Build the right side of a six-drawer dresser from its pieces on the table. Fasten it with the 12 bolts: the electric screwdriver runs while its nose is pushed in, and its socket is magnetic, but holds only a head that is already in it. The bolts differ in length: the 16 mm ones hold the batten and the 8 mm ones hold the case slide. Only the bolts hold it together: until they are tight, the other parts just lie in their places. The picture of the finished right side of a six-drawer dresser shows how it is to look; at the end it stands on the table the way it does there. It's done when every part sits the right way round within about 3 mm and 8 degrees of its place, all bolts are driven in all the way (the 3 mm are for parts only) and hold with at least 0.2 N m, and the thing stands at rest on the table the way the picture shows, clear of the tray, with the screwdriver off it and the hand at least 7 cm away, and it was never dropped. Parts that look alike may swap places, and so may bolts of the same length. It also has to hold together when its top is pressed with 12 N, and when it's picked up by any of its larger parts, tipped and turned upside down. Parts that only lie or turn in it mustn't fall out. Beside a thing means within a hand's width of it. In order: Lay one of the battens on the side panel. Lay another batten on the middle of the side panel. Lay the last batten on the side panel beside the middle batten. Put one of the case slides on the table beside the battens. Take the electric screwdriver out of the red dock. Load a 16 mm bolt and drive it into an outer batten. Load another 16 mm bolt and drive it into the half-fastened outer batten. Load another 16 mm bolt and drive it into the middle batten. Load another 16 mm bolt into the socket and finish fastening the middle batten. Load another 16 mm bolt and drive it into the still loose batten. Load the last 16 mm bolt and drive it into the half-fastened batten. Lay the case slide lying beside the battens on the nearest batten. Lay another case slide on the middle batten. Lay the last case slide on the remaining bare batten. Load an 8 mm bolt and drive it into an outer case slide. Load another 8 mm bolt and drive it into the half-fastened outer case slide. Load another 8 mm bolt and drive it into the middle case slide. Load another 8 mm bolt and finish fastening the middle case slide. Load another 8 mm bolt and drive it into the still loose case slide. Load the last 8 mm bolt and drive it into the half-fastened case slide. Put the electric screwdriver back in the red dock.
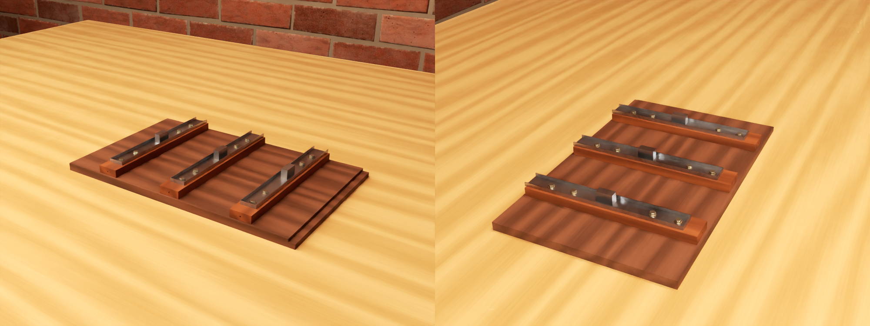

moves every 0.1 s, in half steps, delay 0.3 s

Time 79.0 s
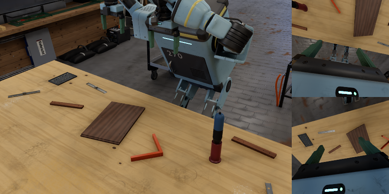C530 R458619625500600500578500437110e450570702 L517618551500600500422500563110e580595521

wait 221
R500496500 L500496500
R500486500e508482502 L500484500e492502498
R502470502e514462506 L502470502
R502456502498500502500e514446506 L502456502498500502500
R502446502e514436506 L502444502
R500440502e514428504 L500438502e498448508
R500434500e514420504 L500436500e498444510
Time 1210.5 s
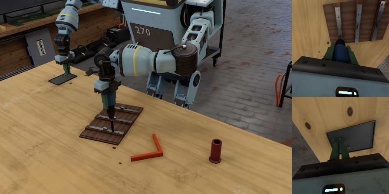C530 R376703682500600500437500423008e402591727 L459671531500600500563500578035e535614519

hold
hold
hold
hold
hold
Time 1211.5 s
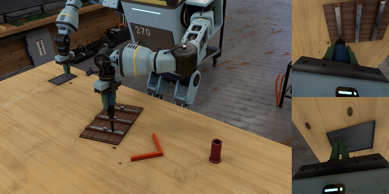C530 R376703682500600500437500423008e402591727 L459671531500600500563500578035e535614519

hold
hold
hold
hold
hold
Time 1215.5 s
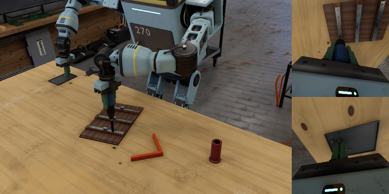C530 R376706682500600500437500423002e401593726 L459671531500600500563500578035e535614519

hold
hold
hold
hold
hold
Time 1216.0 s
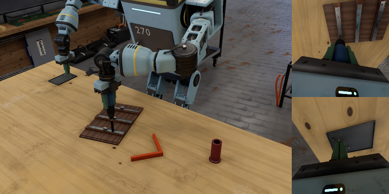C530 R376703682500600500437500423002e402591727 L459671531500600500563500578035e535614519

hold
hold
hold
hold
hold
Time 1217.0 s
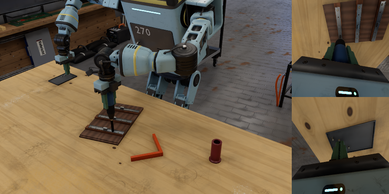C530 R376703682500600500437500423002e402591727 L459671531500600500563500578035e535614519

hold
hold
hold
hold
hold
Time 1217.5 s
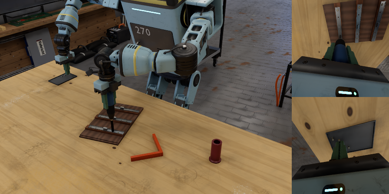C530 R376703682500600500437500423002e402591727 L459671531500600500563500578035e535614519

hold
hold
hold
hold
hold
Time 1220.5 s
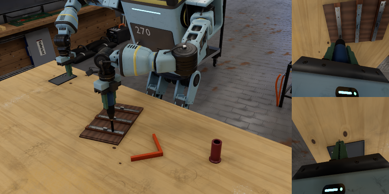C530 R385700666509600496440502420002e400596724 L459671531500600500563500578035e535614519

R547502415492496486500
R545502417494496486500
R547502417494494488500
R547500415492496488500e489546446
R545498415492496488500
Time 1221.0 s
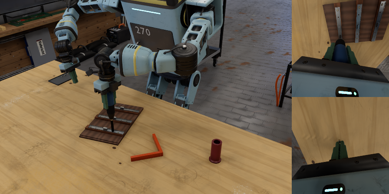C530 R397700643521597490444504418002e395610715 L459671531500600500563500578035e535614519

R545498415492496488500
R547502417492496488500
R547502415492496488500
R547500413492496488500
R547500413492496488500
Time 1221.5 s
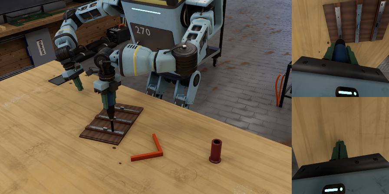C530 R411700617534593485448505415002e392626697 L459671531500600500563500578035e535614519

R547502415492496488500
R545502415490496488500
R545502413490496488500
R545500413492496488500
R545498413492496488500
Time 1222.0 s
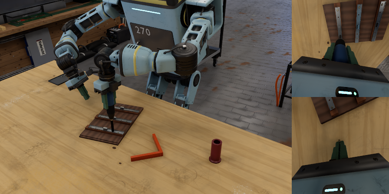C530 R424700593545587480453505412002e394638677 L459671531500600500563500578035e535614519

R545498415490496488500
R545496415490496488500
R545496417492496490500
R547498419492496490500
R543504429492498490500
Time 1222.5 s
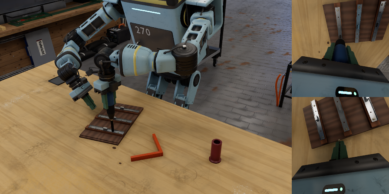C530 R436700569556579475457503410002e401645657 L459671531500600500563500578035e535614519

R535510439492498492500
R525516454494500494500
R512522474
R504524490498500498500
R500520498
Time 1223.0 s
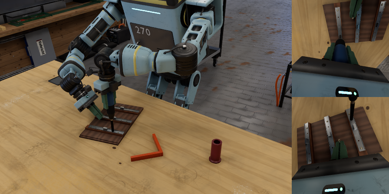C530 R447701549564571472460500408002e411648640 L459671531500600500563500578035e535614519

R500514500500500500500
R500512500 L500504500
L500502498
L500496498
L500492498
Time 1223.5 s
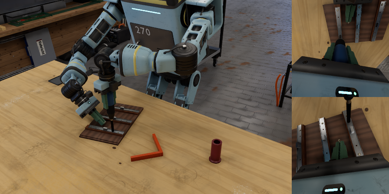C530 R448705547565570471460499408002e414649638 L459671531500600500563500578035e535614519

L500490498
L500486500
L498484500
hold
L498496498
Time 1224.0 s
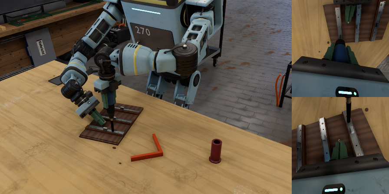C530 R448705547566570471460500408002e414649638 L459670531500600500563500578035e535613518

hold
hold
hold
hold
hold
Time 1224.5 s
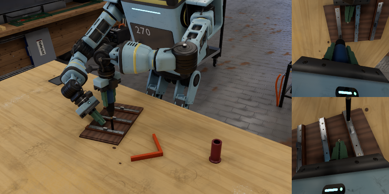C530 R448705547565570471460499408002e414649638 L459668531500600500563500578035e535612518

hold
hold
hold
hold
hold
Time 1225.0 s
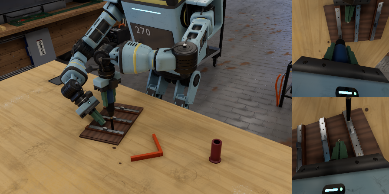C530 R448705547565570471460499408002e414649638 L459668531500600500563500578035e535612518

hold
hold
hold
hold
hold
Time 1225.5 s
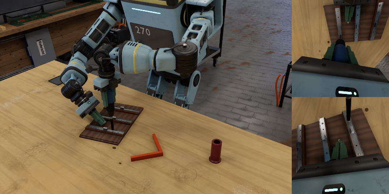C530 R448705547565570471460499408002e414649638 L459668531500600500563500578035e535612518

hold
hold
hold
hold
hold
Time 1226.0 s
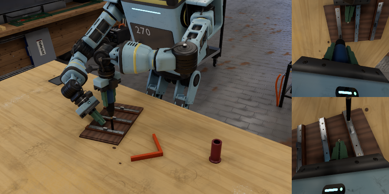C530 R448705547565570471460499408002e414649638 L459668531500600500563500578035e535612518

hold
hold
hold
hold
hold
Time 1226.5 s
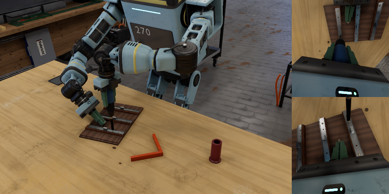C530 R448705547565570471460499408002e414649638 L459668531500600500563500578035e535612518

hold
hold
hold
hold
hold
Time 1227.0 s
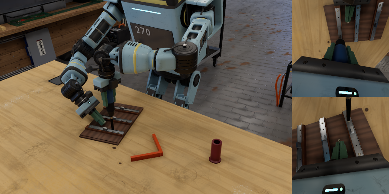C530 R448705547565570471460499408002e414649638 L459668531500600500563500578035e535612518

hold
hold
hold
hold
hold
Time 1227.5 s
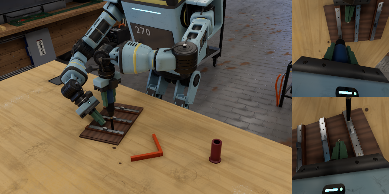C530 R448705547565570471460499408002e414649638 L459668531500600500563500578035e535612518

hold
hold
hold
hold
R500508500 L500494498
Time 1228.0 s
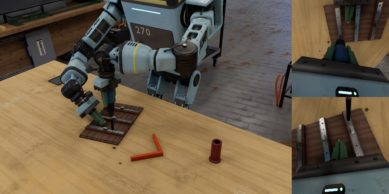C530 R448705547565570471460499408002e414649638 L459668531500600500563500578035e535612518

R500500500 L500486500
R500488502500500498500 L498472506500504500500
R502472506496500492500 L494458518500512500500
R506464514494500486500 L487450536500520500500
R508468522490500478500 L483450554500528500500
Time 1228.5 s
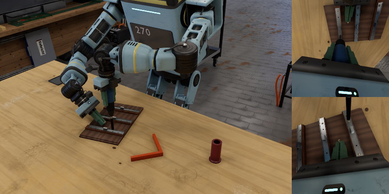C530 R448705547565570471460500408002e413649638 L459667531500600500563500578035e535612518

R508472526488500472500 L479450566500536500500
R508476526488500470500 L477452574500540498500
R508478526486500468500 L477454578500542498500
R508480528486500468500 L479458578500542500500
R504482526488500470500 L481466568500536500500e460476519
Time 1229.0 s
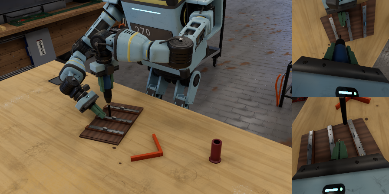C530 R449696552576555466460499409002e412653647 L455653544500600500580500559035e527605521

R504480522488500474500 L483476552502528500500
R504482518490500480500 L488488532502518500500
R502486512494500486500 L494498518500510500500
R502492506498498492500 L500504506
R502496502
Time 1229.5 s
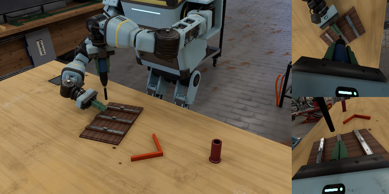C530 R451690558587528460459499409002e415659655 L450645562500600500595500530035e517601526

R502498500
L500500500
L500500500
hold
hold
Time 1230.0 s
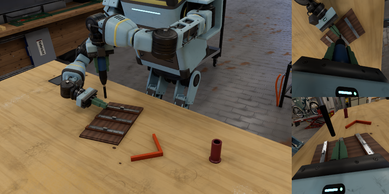C530 R451688560589523461460499408002e415659655 L450645563500600500596500528035e517601526

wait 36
R500496504
R498490508
R498484512
R498484512
R498486510
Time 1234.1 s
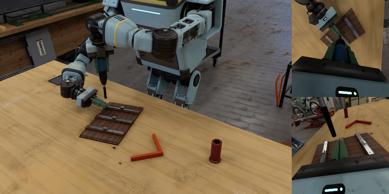C530 R451687560589523461460500408002e415659656 L450646563500600500596500528035e517601526

R498488506500500498500
R498490502
R500492500
R500492500
R500494500
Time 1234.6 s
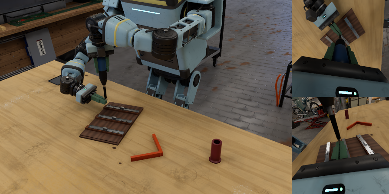C530 R450684563589523461460500409002e413658659 L450646563500600500596500528035e517601526

R500496498
R498496496
R500496498
R504498500
hold
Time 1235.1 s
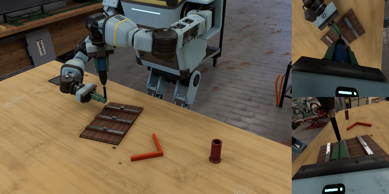C530 R450683562589523461460500409002e413658659 L450645563500600500596500528035e517601526

R504500502
R502498504
R498498504
R496498502
R496500500
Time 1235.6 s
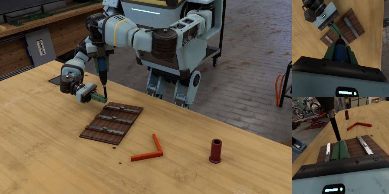C530 R451683562589523461460500409002e413658659 L450645563501600500596499528035e516601526

R498500498
R500498498 L500500498500498500500
L500498500500476498500
R502498500 L500498500500450500500
L500500500500438500500
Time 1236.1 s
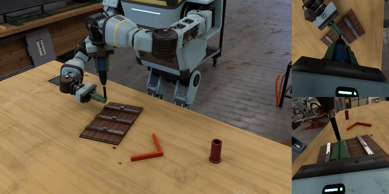C530 R450683562589523461460500408002e413658659 L450645563500600501596500528035e517601526

L500500500500436500500
L498498500500436500500
L498498500500436500500e498498502
L498498498500436500500
L498498498500436500500
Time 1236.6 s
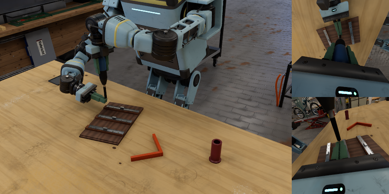C530 R450683562589523461460500409002e413658659 L450645563500600500567499574035e517603526

L498498498502436500500
L500496498500440500500
L500496500500460500500
hold
hold
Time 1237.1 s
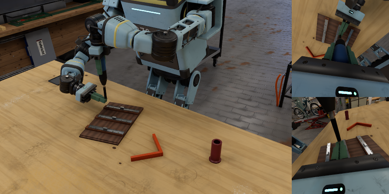C530 R450683562589522461460500409002e413658659 L449645562501600501514499599035e516603527

hold
hold
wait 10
R502498502
R502496502 L500498500500512500500e502492498
R502498500500500500515 L500498500500530502500
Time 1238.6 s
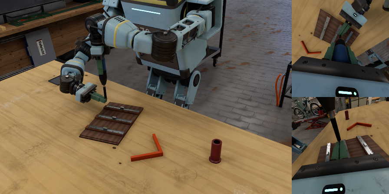C530 R450683562589522461460500409001e413658659 L449645562501600501508499600035e516603527

R500498500500500500507 L500498500500530502500
R500500500
R500500500
hold
R498500500
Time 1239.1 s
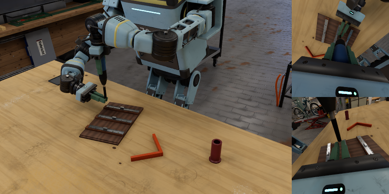C530 R451682563589523461459500409007e413658660 L449645562500600501524499597035e517603526

R492502502
R482502510502502500500
R470502518506502500500
R460502531516504500500 L496502494500504500500
R451504543528508500500 L492508486500508500500
R451508557542512499500 L484518472500516500500
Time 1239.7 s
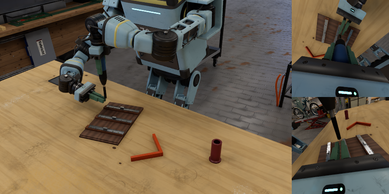C530 R447683565589523460459502409007e411657661 L449645562500600501524499597035e517603526

R455510563550516499500e459462559 L477528458498524500500
R457512567556520499500 L473536444498532500500
R459510567558522499500 L469538436500536500500
R459510567558524499500 L469540438500536500500
R459508567556526501500 L473540446498530500500
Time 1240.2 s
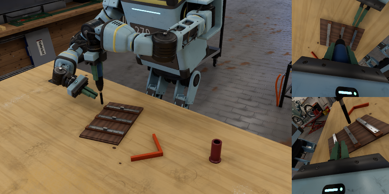C530 R434685580584538461448537423007e402649676 L444652553500600500542499591035e516605527

R459510569554528501500 L481540462498522500500
R457510567554532501500 L488536478500514502500
R457508567552534501500 L496526490
R459506567550534501500 L500516496
R459510569550536503500 L500508498
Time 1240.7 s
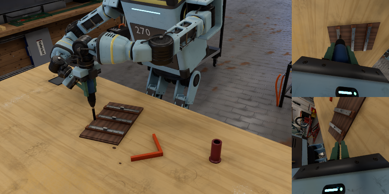C530 R425687597576555465435566462007e396639689 L438662541501600501562499578035e514608529

R459510565548538505500 L498502500
R459510565546540505500 L498500500
R459510567546544505500
R459508567544544505500
R457508569542546505500
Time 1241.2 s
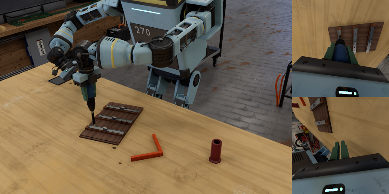C530 R412690618562573471431568525007e393623704 L437666540500600501563499578035e514611530

R457508569540548507500
R459510569538548509500
R459510567536550509500
R457510567534552508500
R455510567532552510500
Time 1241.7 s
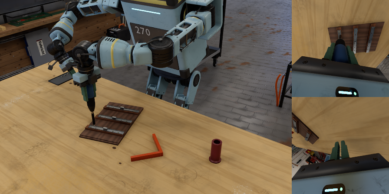C530 R402692635548585477449548571007e394613713 L437666540500600501563500578035e514611530

R455510569530552510500
R455510569528554512500
R457510567526556512500
R457508565524556514500
R455506567522556516500
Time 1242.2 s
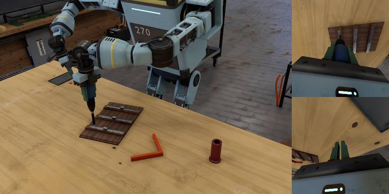C530 R390695656529595486494516598007e398600722 L437666540500600501563500578035e514611530

R457506567520556516500
R459506567518558516500
R461510561514554516500
R465514555510546516500
R473518544508534512500
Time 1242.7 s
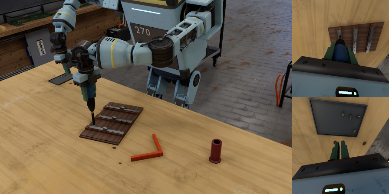C530 R378697674510599495545500589007e401590726 L437666540500600501563500578035e514611530

R484522530506524508500
R492522518
R498516506
R500508500500500500500
hold
